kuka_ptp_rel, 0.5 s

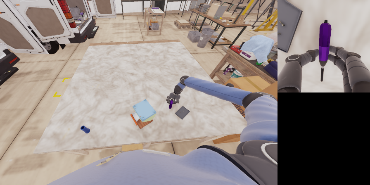R joints 50 54 -76 92 -69 -26 56, 692 -432 30, 6 -3 -100, 45 89 0, 24, tips 0 -24 176, 15 22 178, -15 22 178. Torso joints 904. Base. Head -4 51. Camera 133 -14 953, 62 -4 -78, -7 -100 -1

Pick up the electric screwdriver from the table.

PTP_REL {A1 -0.43, A2 7.08, A3 -1.90, A4 8.83, A5 4.80, A6 -5.71, A7 -17.51}
GRIP(9.0)
